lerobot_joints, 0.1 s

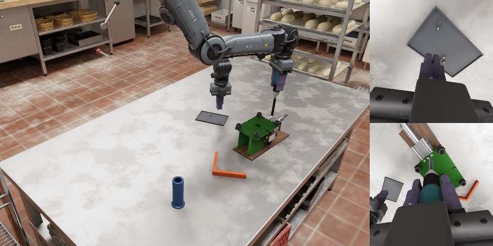R joints 23 -11 -22 67 -14 -93 26, 518 -7 1042, 0 0 -100, 20 -98 0, 34. L joints 7 25 -43 70 -39 -51 -9, 328 211 829, 0 0 -100, -100 -8 0, 2. Torso joints 716. Base. Camera 51 -1183 1616, 6 84 -53, 100 -7 1
{"right_j1.pos": 23.2, "right_j2.pos": -10.7, "right_j3.pos": -21.6, "right_j4.pos": 67.1, "right_j5.pos": -13.8, "right_j6.pos": -92.5, "right_j7.pos": 26.4, "right_grip.pos": 36, "left_j1.pos": 7.4, "left_j2.pos": 25.4, "left_j3.pos": -42.8, "left_j4.pos": 70.1, "left_j5.pos": -39.2, "left_j6.pos": -50.9, "left_j7.pos": -9.5, "left_grip.pos": 2, "t1.pos": 716.2, "forward.pos": 0.0, "left.pos": 0.0, "turn_left.pos": 0.0}

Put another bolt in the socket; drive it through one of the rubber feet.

{"right_j1.pos": 18.7, "right_j2.pos": -10.3, "right_j3.pos": -23.1, "right_j4.pos": 75.5, "right_j5.pos": -15.1, "right_j6.pos": -90.4, "right_j7.pos": 26.0, "right_grip.pos": 26, "left_j1.pos": 5.0, "left_j2.pos": 23.2, "left_j3.pos": -32.5, "left_j4.pos": 72.5, "left_j5.pos": -42.8, "left_j6.pos": -56.3, "left_j7.pos": 3.1, "left_grip.pos": 0, "t1.pos": 716.3, "forward.pos": -0.1, "left.pos": -0.1, "turn_left.pos": 0.0}
